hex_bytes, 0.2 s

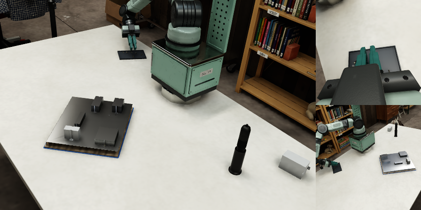R -73 870 1801, 20 57 -79, -97 0 -25, 10. Camera 1687, 4 57 82, 100 -7 0

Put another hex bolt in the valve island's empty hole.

7DE800828800800800E47
